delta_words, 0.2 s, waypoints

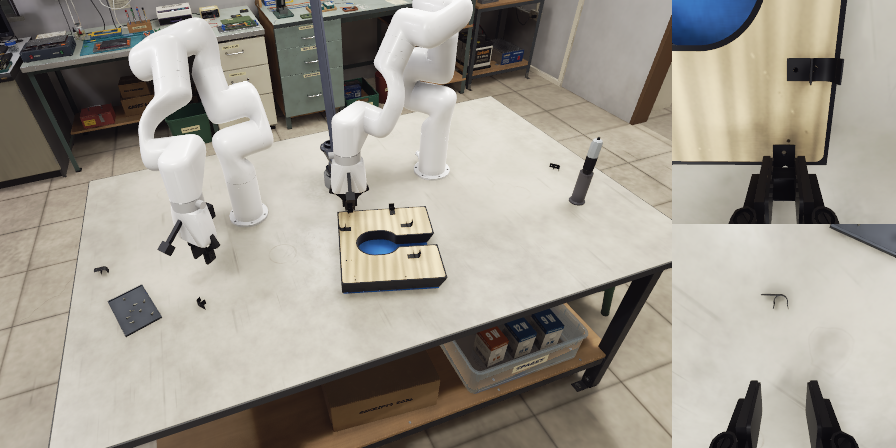R -383 782 851, -1 100 -2, -85 0 53, 34. L -6 835 1107, 0 100 0, -100 0 -4, 16. Camera 923, -4 64 77, 100 6 0

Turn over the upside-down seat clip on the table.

R left 55 up 1 near 5 tipaway 1 cw 4 L left 5 down 12 away 1 tipaway 0 close 7
